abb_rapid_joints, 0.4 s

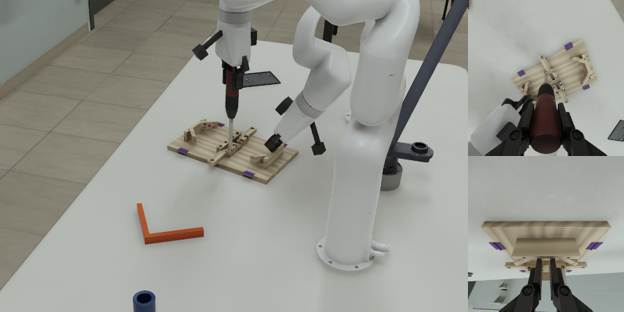R joints 11 12 60 140 -61 52 -45, 281 11 75, 52 -16 -84, 29 96 0, 11. L joints 8 -3 34 117 2 65 84, 399 22 243, -1 0 -100, 69 -72 0, 34. Camera 65 1464 896, 19 -84 -51, -97 -24 4
T_ROB_R: MoveAbsJ [11.4,11.9,59.8,140.4,-60.7,51.7,-45.1], vmax, fine, tool0;
T_ROB_R: g_MoveTo 11.2;
T_ROB_L: MoveAbsJ [7.9,-3.1,33.5,117.3,2.3,65.5,84.2], vmax, fine, tool0;
T_ROB_L: g_MoveTo 33.8;

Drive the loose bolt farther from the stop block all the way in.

T_ROB_R: MoveAbsJ [11.6,12.7,59.3,140.8,-61.7,51.5,-44.3], vmax, fine, tool0;
T_ROB_L: MoveAbsJ [7.9,-3.2,33.5,117.6,2.4,65.1,84.1], vmax, fine, tool0;
T_ROB_L: g_MoveTo 0.0;
